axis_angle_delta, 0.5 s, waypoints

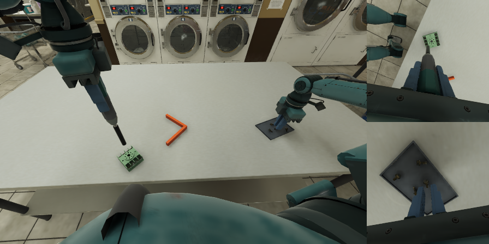R 385 -565 35, 0 1 -100, -93 37 0, 13. L 414 77 296, 0 1 -100, 100 1 0, 28. Base. Head -17 46. Camera 106 -24 498, 66 -21 -72, -30 -95 0

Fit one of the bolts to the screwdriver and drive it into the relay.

right position: 0.2 0.2 -1.6; rotation: -0.89 -0.44 -0.05 0.7
left position: 0.0 0.0 0.1; gripper: 0.0
base: 0.0 0.0 0.0
